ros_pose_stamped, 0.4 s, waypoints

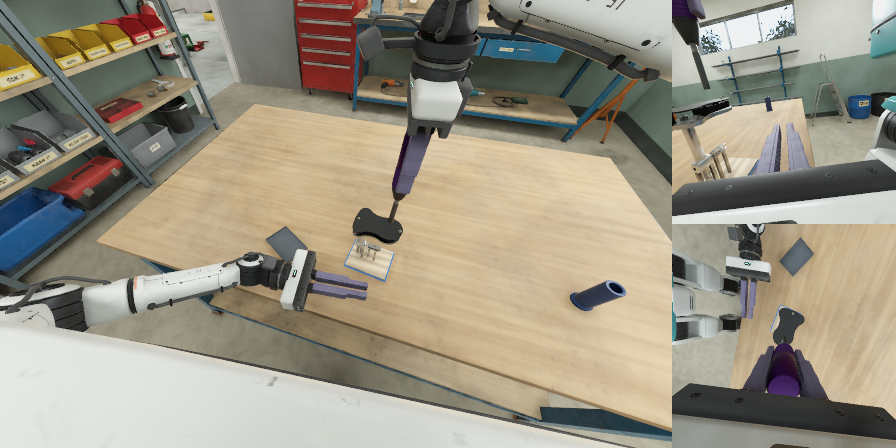R 475 -54 318, 1 0 -100, 100 -1 1, 37. L 341 -11 99, 0 -100 -5, -100 0 0, 11. Base. Head 10 52. Camera 144 13 585, 61 11 -79, 17 -98 0
right_pose: {position: {x: 0.4748, y: -0.0535, z: 0.3176}, orientation: {x: 0.709, y: 0.705, z: 0.002, w: 0.005}}
right_gripper: {position: 0.0366}
left_pose: {position: {x: 0.3410, y: -0.0105, z: 0.0986}, orientation: {x: 0.513, y: -0.514, z: 0.487, w: 0.486}}
left_gripper: {position: 0.0112}
base: {forward: 0.0000, left: 0.0000, turn_left: 0.000}
head: {pan: 0.175, tilt: 0.909}

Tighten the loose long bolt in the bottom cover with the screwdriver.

right_pose: {position: {x: 0.4684, y: -0.0777, z: 0.3113}, orientation: {x: 0.709, y: 0.705, z: -0.001, w: 0.004}}
right_gripper: {position: 0.0267}
left_pose: {position: {x: 0.3410, y: -0.0101, z: 0.0987}, orientation: {x: 0.513, y: -0.514, z: 0.487, w: 0.486}}
head: {pan: 0.173, tilt: 0.908}
